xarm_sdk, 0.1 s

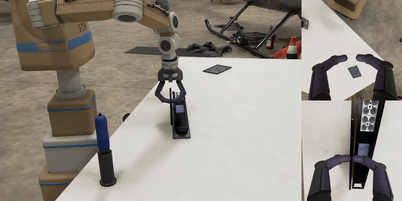R 436 -216 69, 0 6 -100, 100 -5 0, 2, tips 0 -10 130, 0 8 130. L 431 237 262, 0 0 -100, -44 90 0, 19, tips 0 18 129, 0 -17 131. Base. Camera 376 -1410 558, -1 93 -37, 100 -1 -6
right.set_servo_cartesian([436.3, -215.5, 68.9, -179.8, -3.3, 87.2])
right.set_gripper_position(10)
right.move_thumb(0.0, -10.2, 130.2)
right.move_index(0.0, 8.0, 130.3)
left.set_servo_cartesian([430.8, 237.5, 262.1, -179.9, 0.0, -153.8])
left.set_gripper_position(127)
left.move_thumb(0.0, 18.0, 129.5)
left.move_index(0.0, -17.5, 130.5)
base.move(0.0, 0.0, 0.0)

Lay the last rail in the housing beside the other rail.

right.set_servo_cartesian([446.9, -215.6, 66.6, -180.0, -2.9, 87.2])
right.set_gripper_position(1)
right.move_thumb(0.0, -8.6, 129.2)
right.move_index(0.0, 5.1, 129.1)
left.set_servo_cartesian([430.7, 237.6, 262.1, -179.9, -0.1, -153.7])
left.move_thumb(0.0, 18.1, 129.5)
left.move_index(0.0, -17.6, 130.4)
